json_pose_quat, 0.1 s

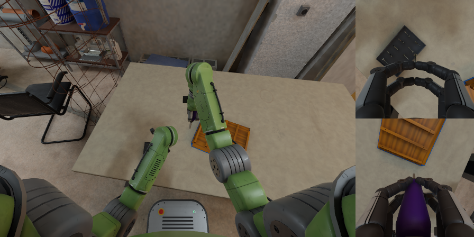R 522 -74 1000, 0 0 -100, -100 1 0, 3, tips 20 -10 145, 18 9 145, -18 13 146, -18 -17 146. L 415 92 842, 20 18 -96, 64 -77 -1, 0, tips 18 7 130, 18 -6 131, -18 -6 130, -18 6 130. Base. Head 0 56. Camera 104 0 1597, 56 0 -83, 0 -100 0
{"right": {"position": [0.522, -0.074, 1.000], "rotation": [0.001, 0.705, -0.710, -0.002], "gripper": 0.003, "thumb": [0.020, -0.010, 0.145], "index": [0.018, 0.009, 0.145], "middle": [-0.018, 0.013, 0.146], "ring": [-0.018, -0.017, 0.146]}, "left": {"position": [0.415, 0.092, 0.842], "rotation": [0.052, -0.931, -0.339, -0.125], "gripper": 0.000, "thumb": [0.018, 0.007, 0.130], "index": [0.018, -0.006, 0.131], "middle": [-0.018, -0.006, 0.130], "ring": [-0.018, 0.006, 0.130]}, "base": [0.000, 0.000, 0.000], "head": [0.000, 0.977]}

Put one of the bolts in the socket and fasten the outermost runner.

{"right": {"position": [0.522, -0.074, 1.001], "gripper": 0.000, "thumb": [0.018, 0.004, 0.137], "index": [0.018, -0.015, 0.132], "middle": [-0.018, -0.012, 0.132], "ring": [-0.018, 0.010, 0.133]}, "left": {"position": [0.430, 0.085, 0.838], "rotation": [0.076, -0.918, -0.335, -0.198], "thumb": [0.018, 0.004, 0.129], "index": [0.018, -0.002, 0.128], "middle": [-0.018, -0.002, 0.128], "ring": [-0.018, 0.002, 0.128]}}
